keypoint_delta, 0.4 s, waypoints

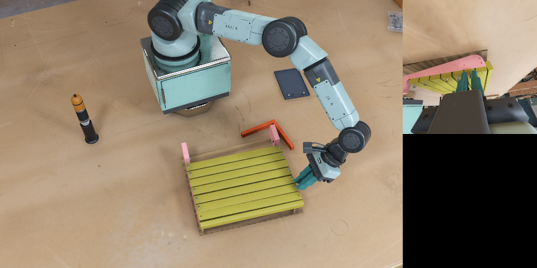R 241 1139 701, -55 83 -12, 22 0 -98, 11. Camera 1219, -4 78 62, 100 5 0

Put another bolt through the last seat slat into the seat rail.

R514478528510507493510505493
